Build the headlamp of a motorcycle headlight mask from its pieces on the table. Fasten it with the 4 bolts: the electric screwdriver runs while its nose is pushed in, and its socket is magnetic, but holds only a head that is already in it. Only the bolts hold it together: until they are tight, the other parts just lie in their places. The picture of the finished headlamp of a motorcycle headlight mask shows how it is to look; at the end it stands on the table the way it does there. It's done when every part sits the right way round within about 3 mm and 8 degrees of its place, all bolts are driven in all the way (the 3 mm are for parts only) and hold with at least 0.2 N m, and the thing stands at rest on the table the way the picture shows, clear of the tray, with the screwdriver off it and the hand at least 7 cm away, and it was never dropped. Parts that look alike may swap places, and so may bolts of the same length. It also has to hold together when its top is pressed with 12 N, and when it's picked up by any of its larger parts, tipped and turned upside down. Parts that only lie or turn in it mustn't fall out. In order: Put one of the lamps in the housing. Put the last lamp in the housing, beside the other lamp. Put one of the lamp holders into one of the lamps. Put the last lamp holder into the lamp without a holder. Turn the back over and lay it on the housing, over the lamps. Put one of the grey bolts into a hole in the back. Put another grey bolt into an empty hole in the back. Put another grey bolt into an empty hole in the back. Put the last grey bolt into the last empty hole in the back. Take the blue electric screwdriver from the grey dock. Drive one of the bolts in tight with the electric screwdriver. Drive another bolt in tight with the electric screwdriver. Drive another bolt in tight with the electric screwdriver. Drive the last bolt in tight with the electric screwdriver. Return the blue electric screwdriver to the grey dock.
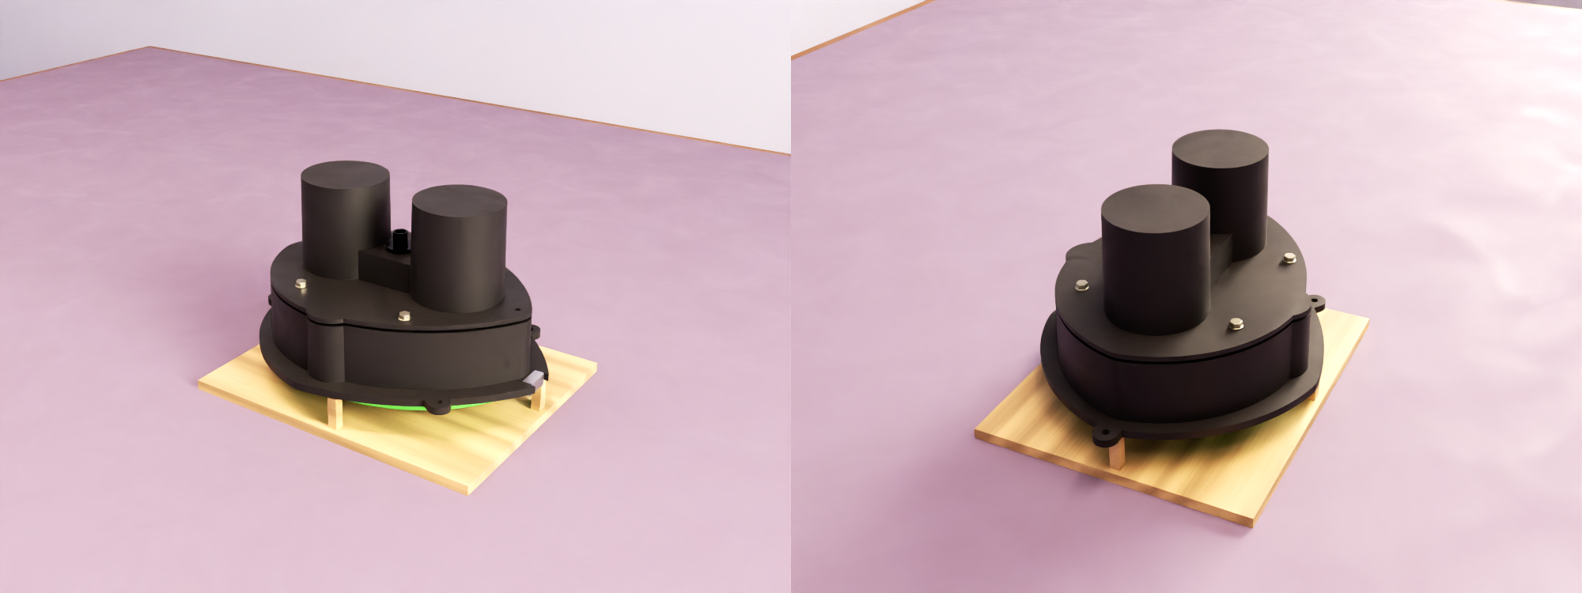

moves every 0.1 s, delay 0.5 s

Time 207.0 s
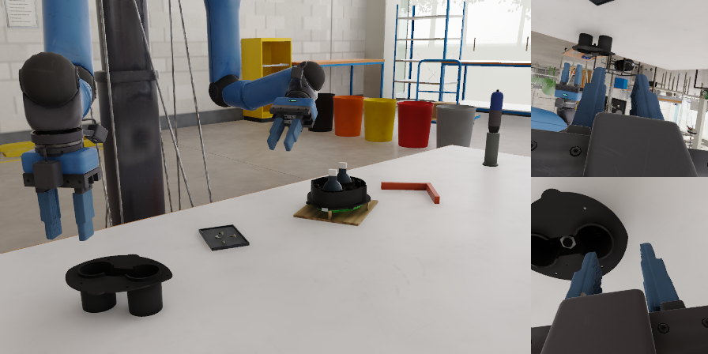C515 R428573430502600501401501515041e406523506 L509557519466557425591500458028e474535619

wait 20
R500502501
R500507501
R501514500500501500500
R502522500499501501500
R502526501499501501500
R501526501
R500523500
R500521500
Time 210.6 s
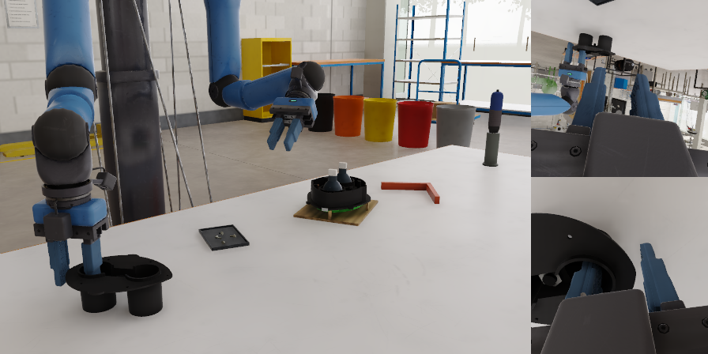C515 R429593430501600500401501517041e406524506 L509557519466557425591500458028e474535619

hold
hold
hold
hold
hold
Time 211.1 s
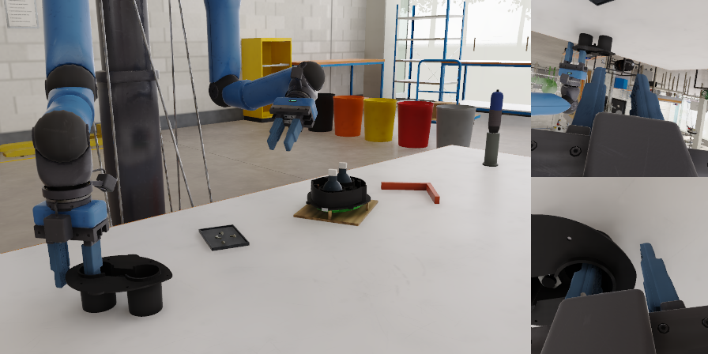C515 R429593430501600500401501517041e406524506 L509557519466557425591500458028e474535619

hold
hold
hold
hold
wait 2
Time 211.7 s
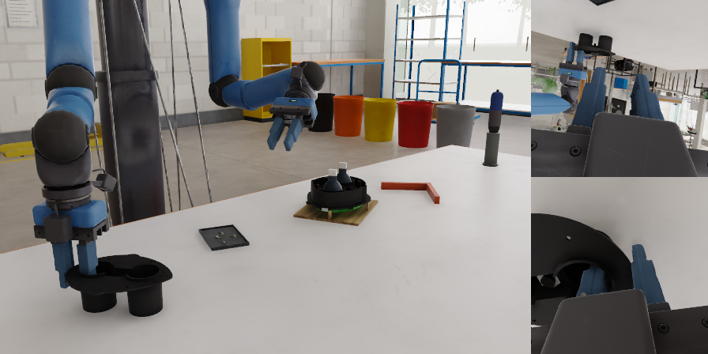C515 R429593430501600500401501517026e406524506 L509557519466557425591500458028e474535619

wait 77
R499499500
R499495500
R500488501
R504478507
R509472515501500498500
R517477528506501495500
R525486539511502491500
R528493544515503488500
R530494545518503485500
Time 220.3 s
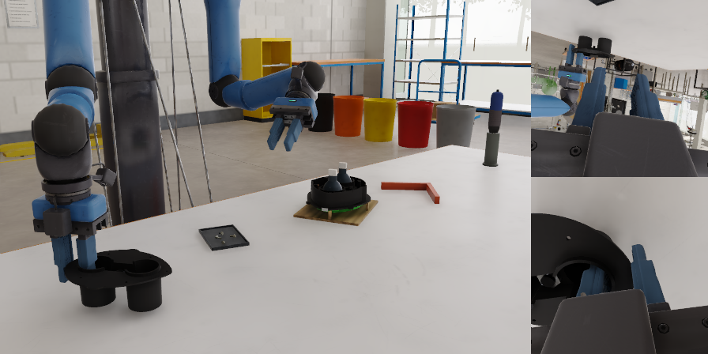C515 R429590430500600500401500517026e406524507 L509557519466557425591500458028e474535619

R531494546520504483500
R531492547522505481500
R530492547523505480500
R530492547524505479500
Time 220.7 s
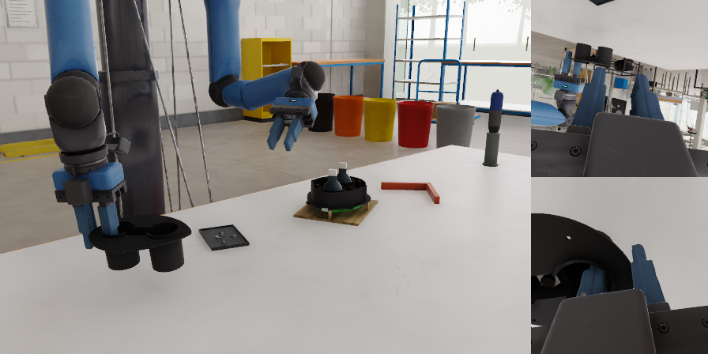C515 R438581444510599511402508519026e406527513 L509557519466557425591500458028e474535619

R530491547525505479500
R529490545526505478500 L500500500500500501520
R529490544526505478500 L500500501501500504500
R530489543525505479500 L501501501503499508500
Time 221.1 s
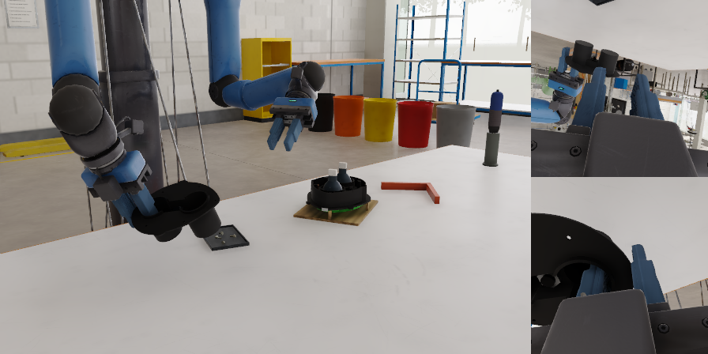C515 R451578464535586538408524530026e404529517 L509557519466557425591500458028e474535619

R529489544523505480500 L501501501506499516500
R528489543522505481500 L500500501508498523500
R528491541521505483500 L501500501510498528500
R526492539518504484500 L500500501511498531500
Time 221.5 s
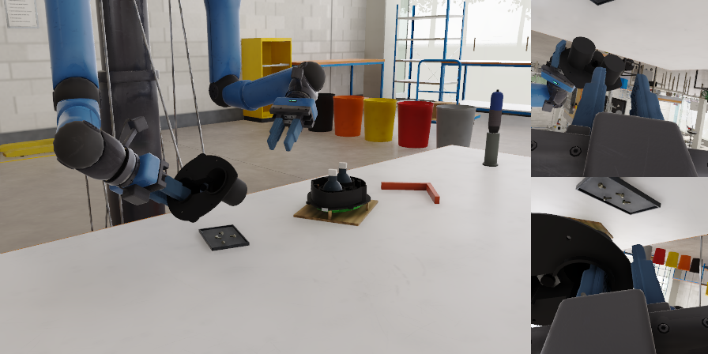C515 R464574484560552561420537548026e402531522 L509557519465557426591501458028e474535619

R522493536514503487500 L500499501511497532500
R518495532511503491500 L500499501511497532500
R513496523508502494500 L501498501511498532500
R508497514504501497500 L501498500510498531500
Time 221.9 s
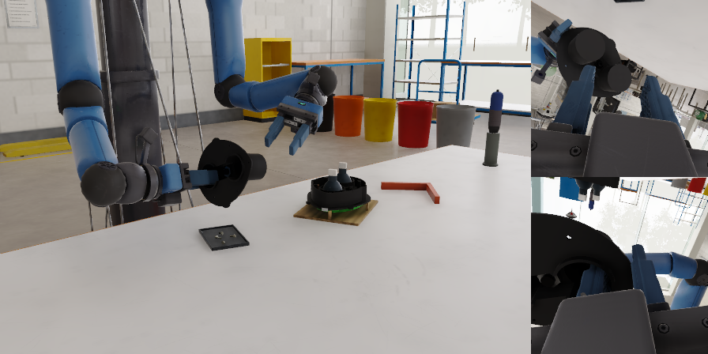C515 R476569503573510567435538566026e401532530 L509557520451552430587530462048e478535615

R504499506 L502501496508498524500
L501504493506499516500
R500500500500500499500 L495504492503499508500
L492503493
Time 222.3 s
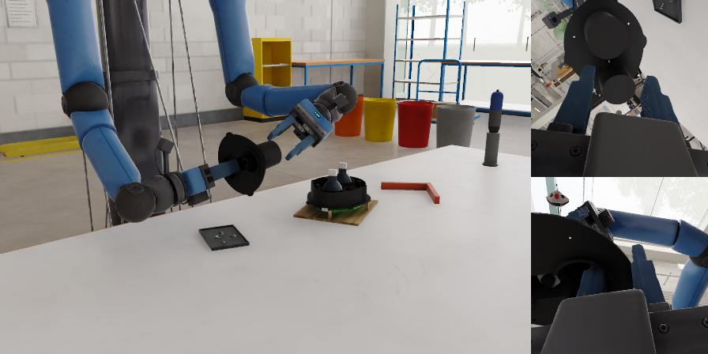C515 R485567518576485563444534575026e402533536 L510557520432534435562574474048e487534608

L494501497500500500500
hold
R500499500
L500500500
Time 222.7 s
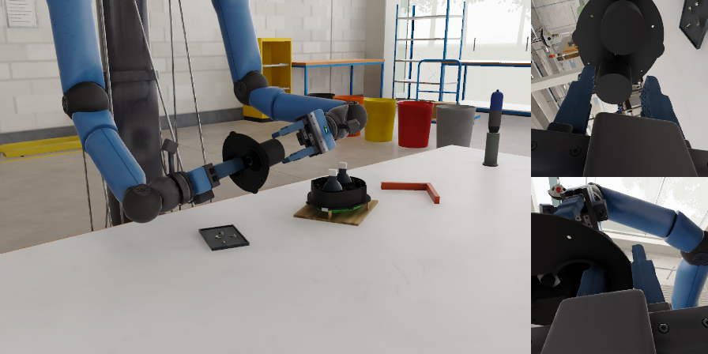C515 R487566520576482563445533577026e401534537 L510557518425517436535592484048e493532604

hold
hold
hold
hold
hold
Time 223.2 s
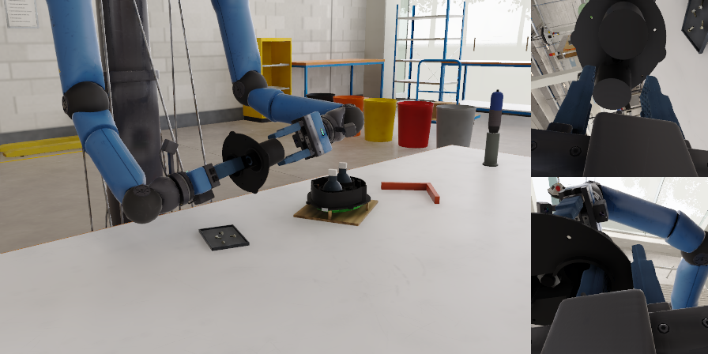C515 R487566520576482563445533576026e402534537 L508558516425517436534593484048e492532603

hold
hold
hold
hold
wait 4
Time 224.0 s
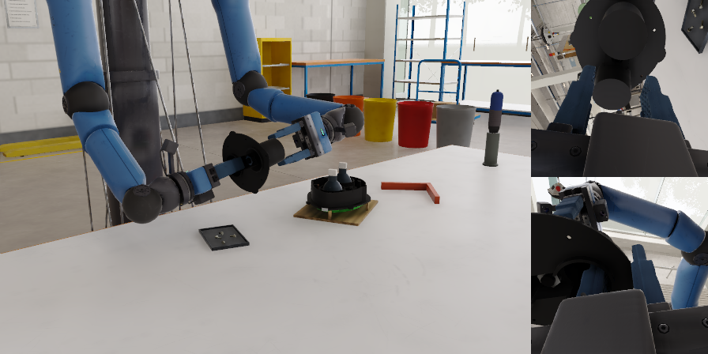C515 R487566520576482563445533577026e402534537 L508558516425517436534593484048e492532603

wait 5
L496500496
L491501492500499500500
L486502488501499499500
L482502485501499499500
L481502483
L482503484500499500500
L483503486
L485504488
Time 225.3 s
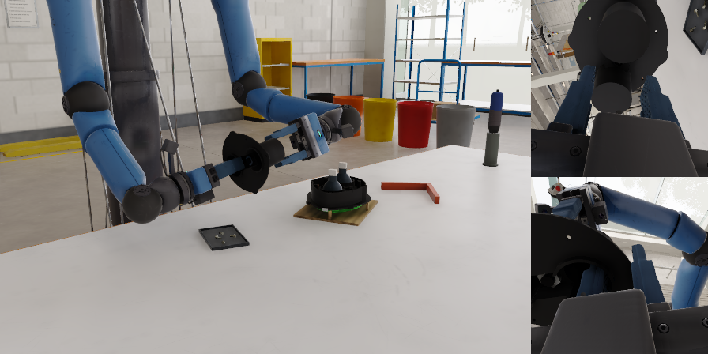C515 R487566520576482563445533576026e402534537 L505559514426517436535593485048e491532603

L489503491
L493501494
hold
hold
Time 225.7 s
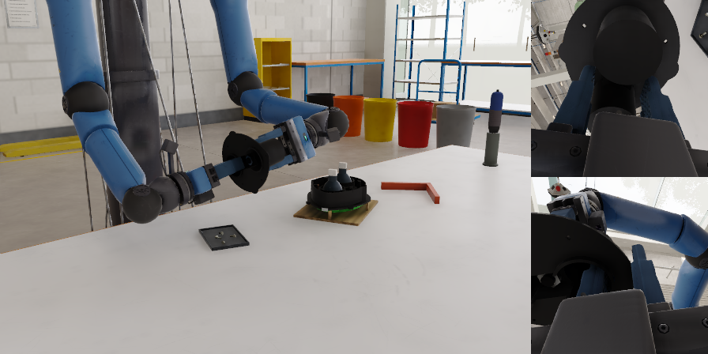C515 R487566520576482563445533577026e402534537 L497560507426518435536592486048e489533603

L500500500500500500460
L500500500500500500460
L500499500500500500460
hold
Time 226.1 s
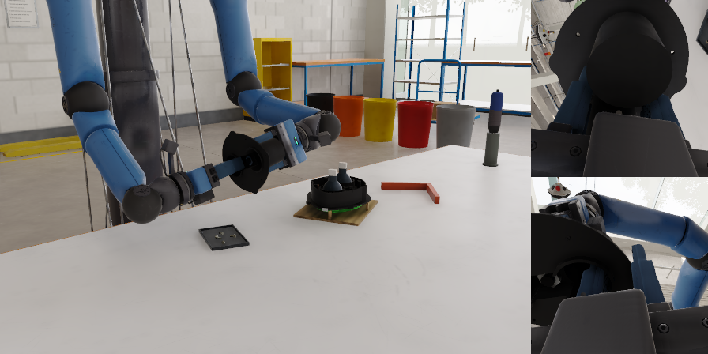C515 R487566520576482563445533577026e402534537 L493561503426518435536592486048e488533602

L499500500500500500460
L499500500500500500490
L499500501500500500490
L500499501500500500490
hold
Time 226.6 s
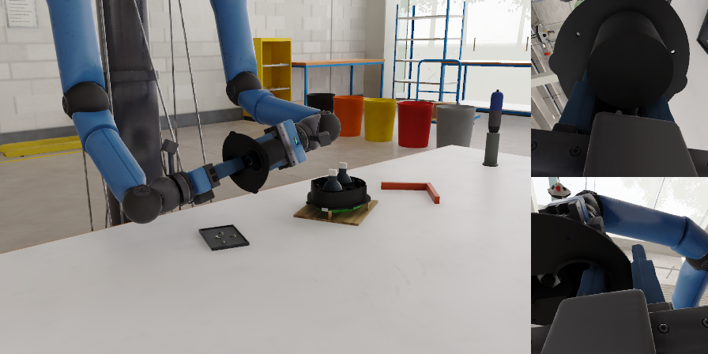C515 R487566520576482563445533576026e402534537 L493561503426518435536592486036e488533602

hold
L499500500
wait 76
R500500500500500500515
hold
hold
hold
hold
hold
R498500500
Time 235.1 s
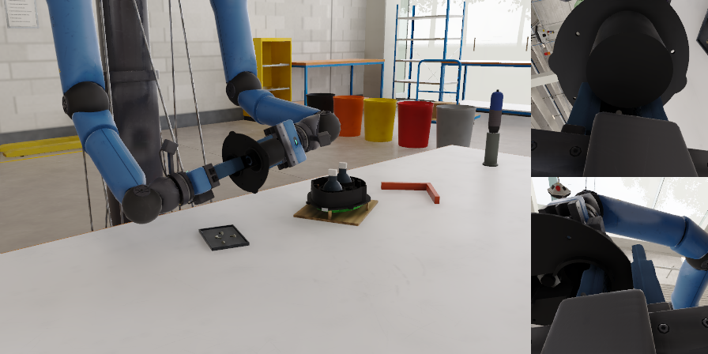C515 R487566520576481563445534576026e402534537 L493561503426519435536592486034e488533602

R493501496
R486501490
R478501481
R473495477
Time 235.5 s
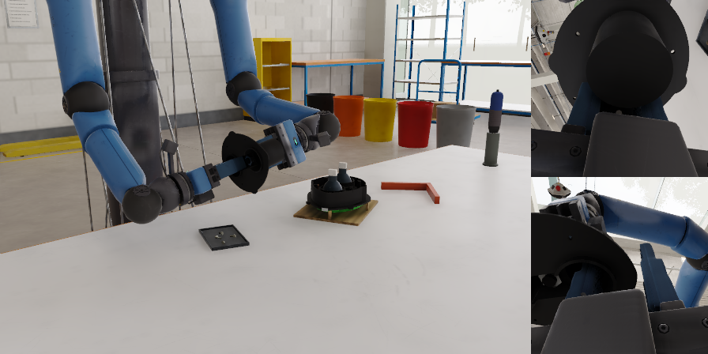C515 R487566520576481563445534577041e402534537 L493561503426519435536592486034e488533602

R474479477
R476466480
R478462483
R482467486
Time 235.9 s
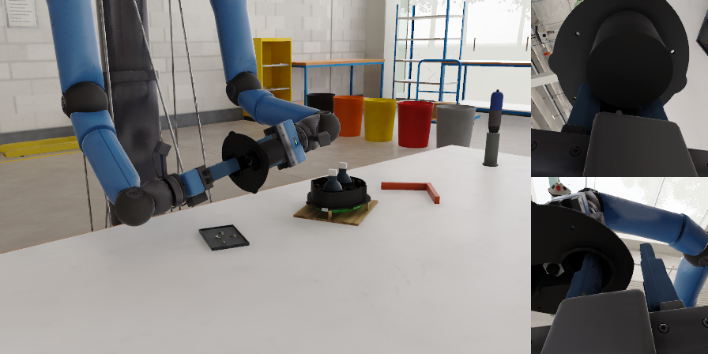C515 R482567517576481563445534577041e401534536 L493561503426518435536592486034e488533602

R487478490
R493487494
R497494498
hold
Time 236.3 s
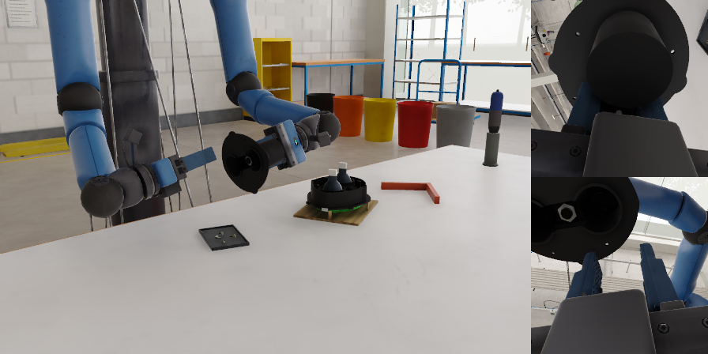C515 R471557507576482563445534576041e398534537 L493561503426519435536592486034e488533602

hold
hold
hold
R500496500 L500496500
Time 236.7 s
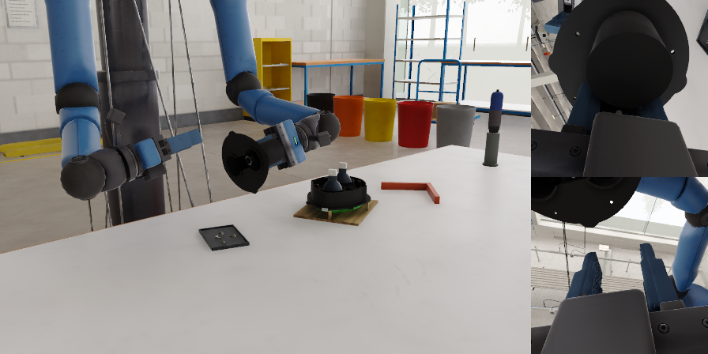C515 R466548503576482563445534576041e397534538 L493561503426519435536592486034e488533602

R500489500e500489500 L500489500e500489500
R500482500e500479500 L500481500e501479499
R499476500e500473499 L500475501e501473499
R499473501e500471500 L500473501e500471500
R500472501e500469500 L500472501e500469500
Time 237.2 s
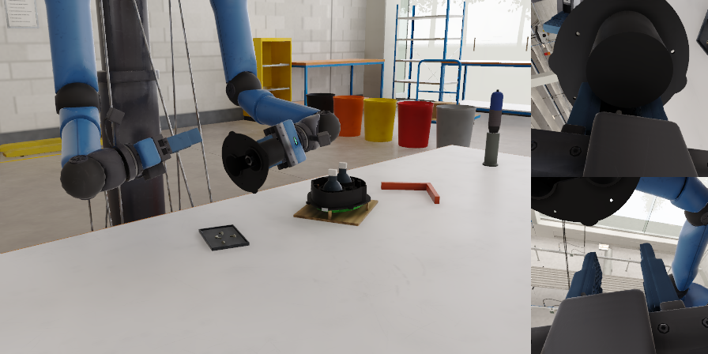C515 R466548503576482563445534576041e397534538 L493561503426519435536592486034e488533602

R500474500e500469499 L500474500e500469499
R500479500e501471498 L500479500e501471499
R500487500e501478498 L499486500e501478499
R500495500
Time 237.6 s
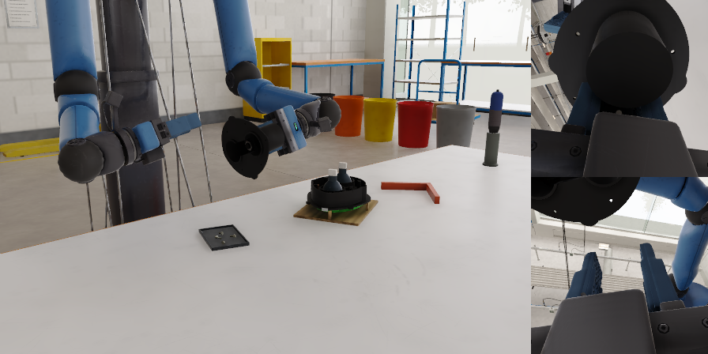C515 R466539503575482563445534576041e397527538 L493552503426519435536592486034e488526602

hold
R500499500
hold
hold
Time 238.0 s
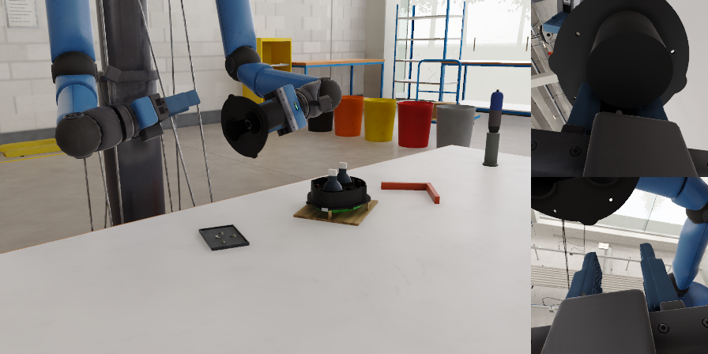C515 R466529503575482563445534576041e397517538 L493541503426519435536592486034e488516602

hold
hold
hold
hold
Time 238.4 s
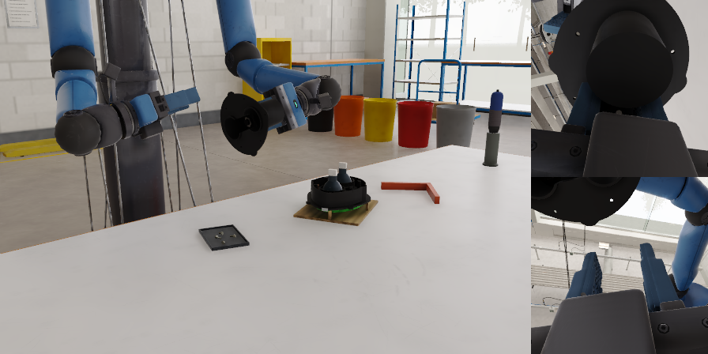C515 R466528503576482563445534576041e397514538 L493541503426519435536592486034e488513602

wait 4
L503500501500500499500
L508502503501501498500
L517506506502504494500
L529511509504507488500
L538516511506509481500
L544518513508512475500
L546519514509515471500
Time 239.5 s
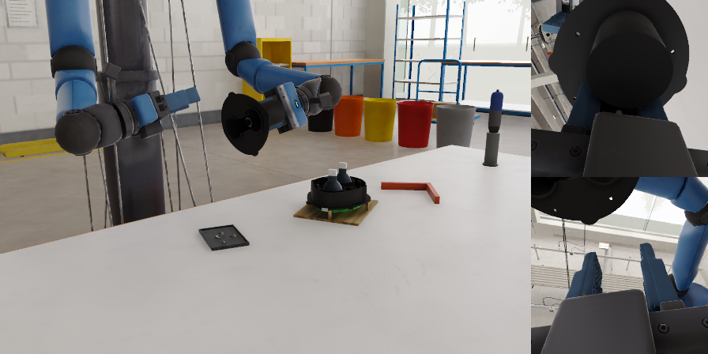C515 R466528503576482563445534576041e397514538 L494541503426519435537592486034e488513602

L545518513510515469500
L544518513510515469500
L545517513510516469500
L547516513510516468500
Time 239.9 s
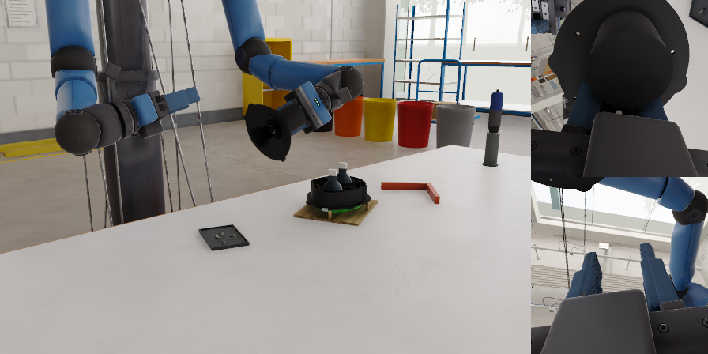C515 R466528503576482563445534576041e397514538 L507547507426540445554583487034e495511597

L548514513510515468500
L550514514509514470500
L551514514508514472500
L546513513507512477500
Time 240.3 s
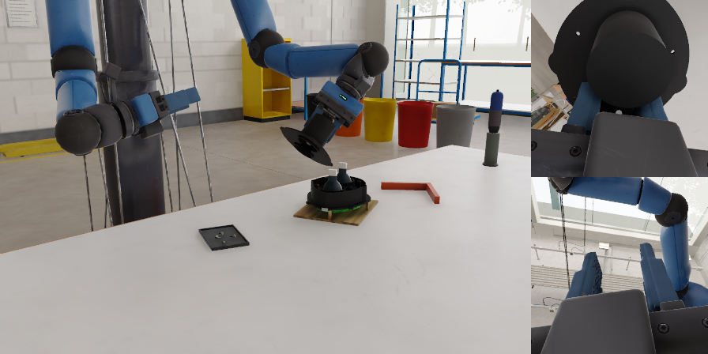C515 R466528503576482563445534576041e397514538 L527556513443576469582553481034e504506589

L538510509505508483500
L527507507503504490500
L517505505501502495500
L510503503
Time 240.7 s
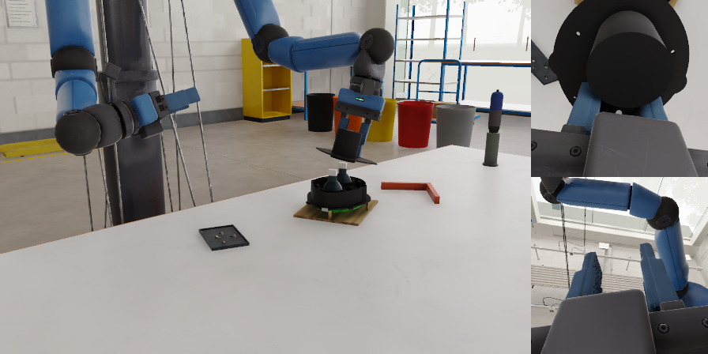C515 R466528503576482563445534576041e397514538 L549562519479597491593517466034e507503583

L506503501
L503502501
L501501501
hold
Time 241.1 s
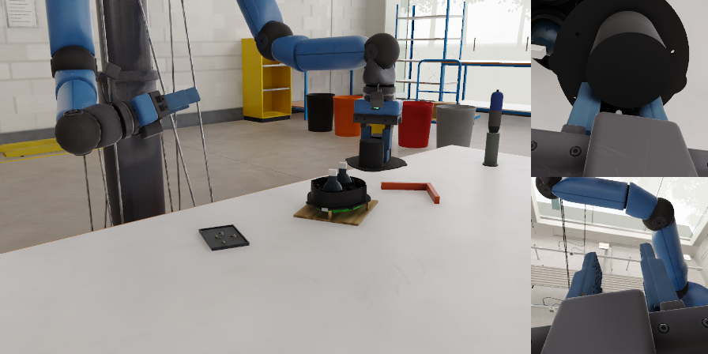C515 R466528503576482563445534576041e397514538 L564567524499600499590500457034e509501582

hold
L500499500
hold
hold
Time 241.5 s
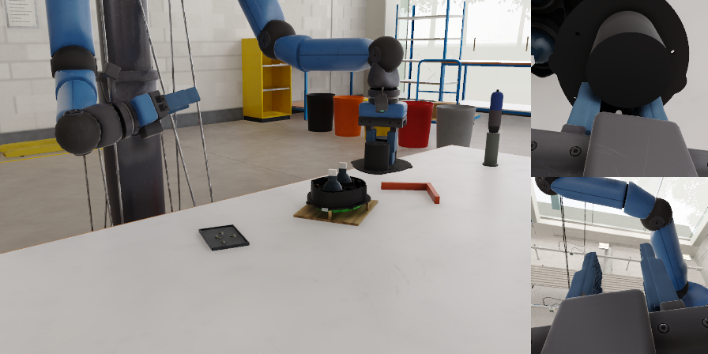C515 R466528503576482563445534576041e397514538 L566568524500600499590499456034e511500581

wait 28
L499499501
L495499504
L490499509
L481499516
L473499522
L467500526
L465502527501499501500
L470506524
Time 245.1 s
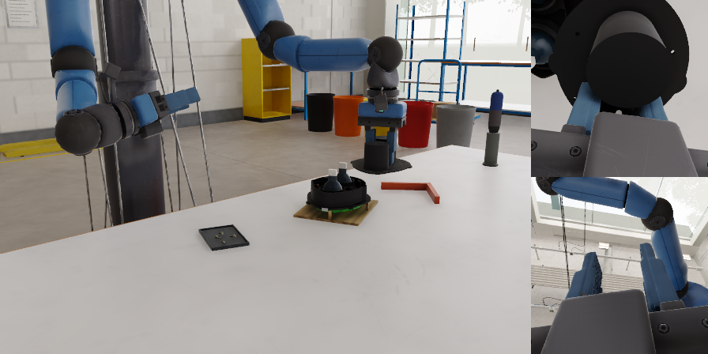C515 R466528503576482563445534576041e397514538 L565568525500600498590499457034e510501582

L479511518
L489517509
L497521503
L501519501
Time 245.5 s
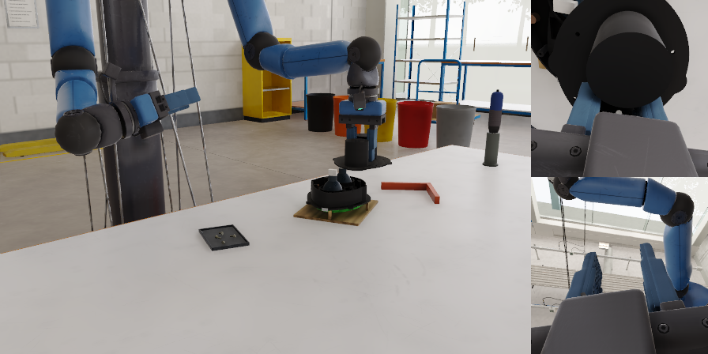C515 R466528503576482563445534576041e397514538 L554568534501600498590499457034e499508592

L501515500
L500510500
L500506500
L500503501
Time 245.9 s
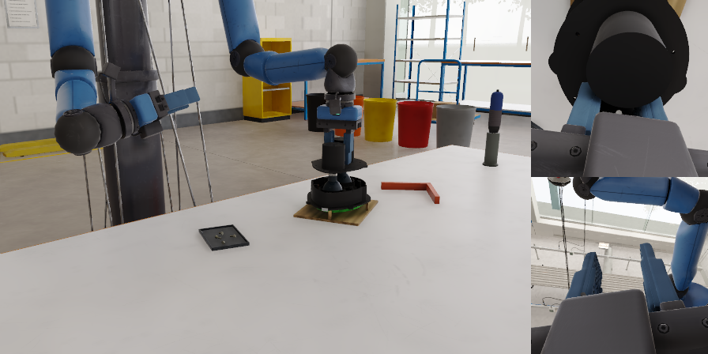C515 R466528503576482563445534576041e397514538 L545573542500600499590500457034e491512600

L500502501
hold
hold
hold
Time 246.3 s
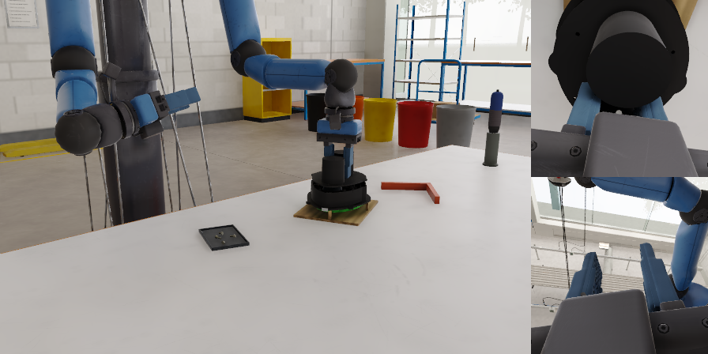C515 R466528503576482563445534576041e397514538 L545580542499600499590500457034e492512600

hold
hold
L500500500
hold
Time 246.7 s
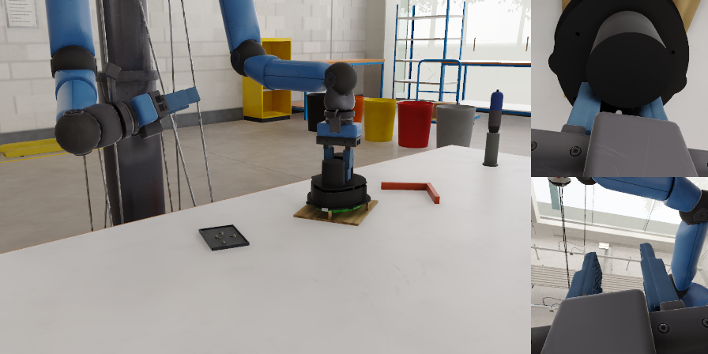C515 R466528503576482563445534576041e397514538 L545582542500600499590500457034e492512600

L500500500499500500500
L500500500499501500500
hold
L499500501
L499500500
L500500499500499500500
hold
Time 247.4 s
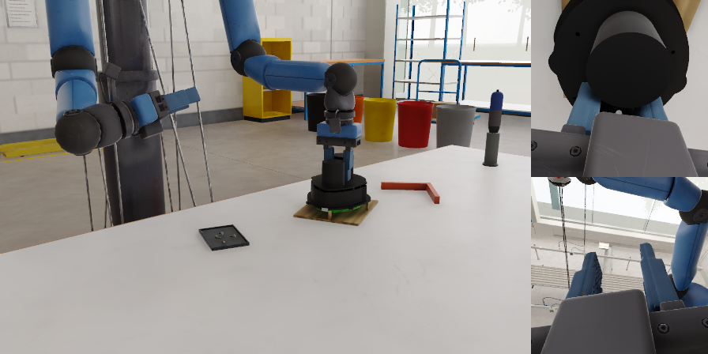C515 R466528503576482563445534576041e397514538 L545582542500600499590500457034e492512600

hold
L501500500500501500500
hold
L500500500
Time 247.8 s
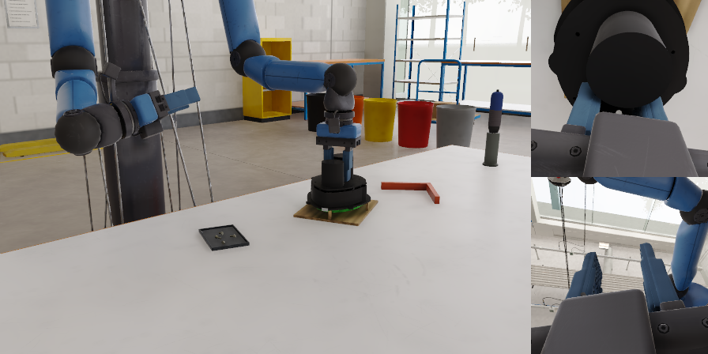C515 R466528503576482563445534576041e397514538 L545582542500600498590500457034e491512600

L500500501500499499500
L499500501
L499500500
L499500499
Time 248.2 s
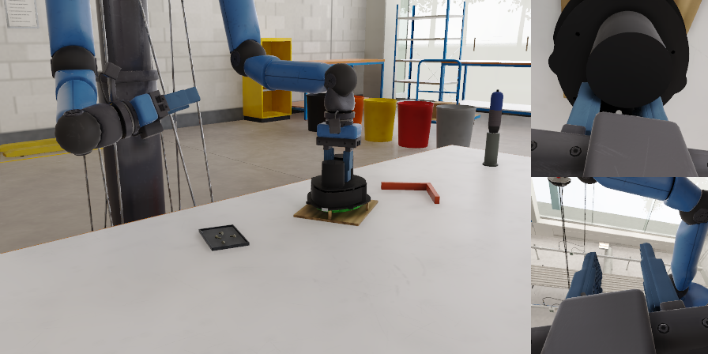C515 R466528503576482563445534576041e397514538 L545582542499600498590500457034e492512600

L500500498500501500500
hold
L501500499
L501500500
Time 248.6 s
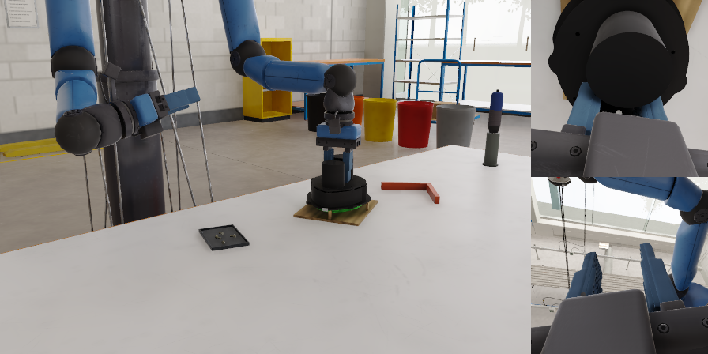C515 R466528503576482563445534576041e397514538 L545583542500600498590499457034e491512600

L500500500
hold
hold
hold
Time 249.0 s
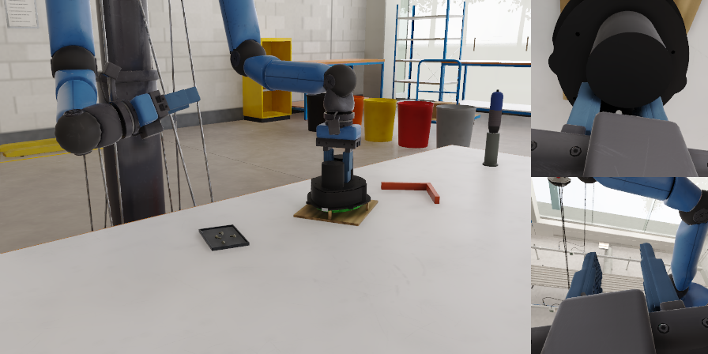C515 R466528503576482563445534576041e397514538 L545583542500600499590499457034e492512600

hold
hold
hold
hold
hold
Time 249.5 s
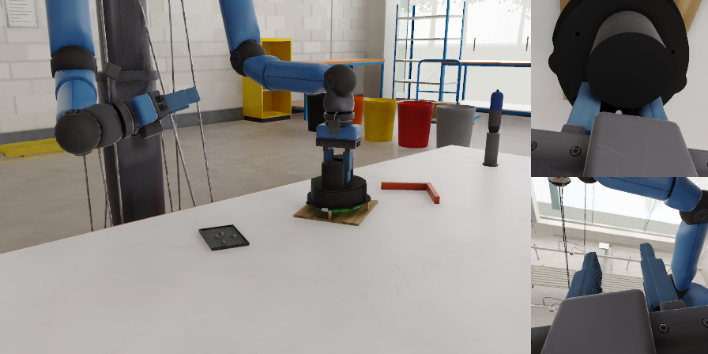C515 R466528503576482563445534576041e397514538 L545583542500600499590499457034e491512600

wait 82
L500500500500500501518
hold
L500500500499500500500
hold
hold
hold
R500502500499500500470 L500498500
R501508500496499500500 L500494500
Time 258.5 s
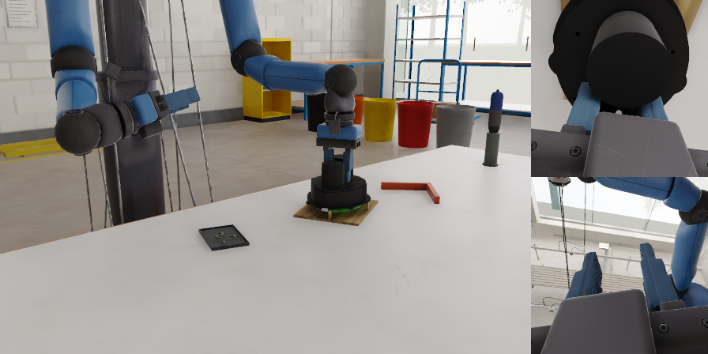C515 R466528503576482563445534576041e397514538 L545583542499600499590500457041e492512600

R503516500489497500500 L500488500
R505524501480495501500 L500479501
R506530501473493502500 L500470501
R505532499469490502500 L500463500
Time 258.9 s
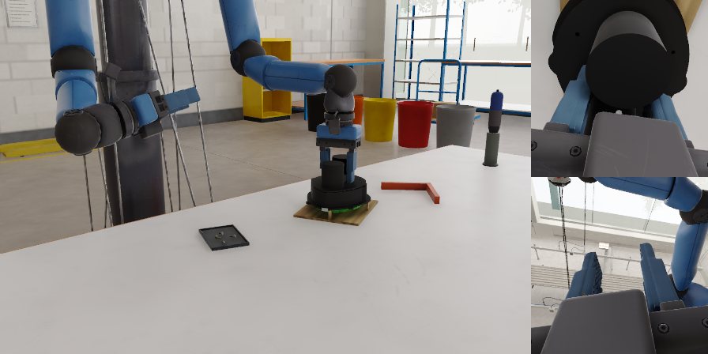C515 R466528503576482563445534576041e397514538 L545583542500600498590500457052e491512600

R503531498468487501500 L495463496
R503528498468485501500 L483473486
R503527498468484501500 L475485479
R503527497468484501500 L474494478
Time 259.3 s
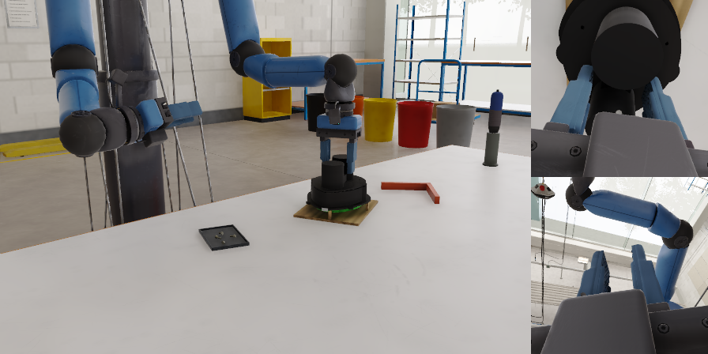C515 R468537503572497569441549564018e398514534 L545575542500600498590499457052e491512601

R504527496467485500500 L478498481
R503526495467486500500 L485500488
R502525494467487500500 L491500494
R503525494467487500500 L496500498
